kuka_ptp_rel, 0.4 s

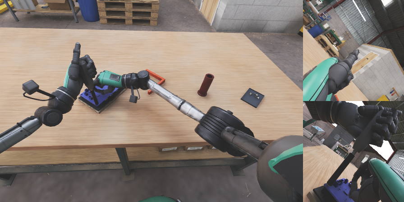R joints 50 13 -43 55 120 -45 -90, 620 54 62, 24 66 -72, 24 67 70, 0, tips 17 42 106, 19 51 107, 6 45 63, -10 43 56, -22 42 51. L joints 52 44 -69 99 81 21 63, 572 0 232, 18 -97 15, -97 -20 -15, 0, tips 67 -95 79, 21 -42 78, 5 -38 74, -11 -36 72, -29 -45 75. Torso joints 229. Base. Head -18 42. Camera 139 -26 516, 61 -23 -76, -31 -95 4

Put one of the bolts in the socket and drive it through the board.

L: PTP_REL {A1 -0.04, A2 0.10, A3 -0.17, A4 -0.07, A5 -0.36, A6 0.23, A7 0.36}
L: GRIP(0.2)
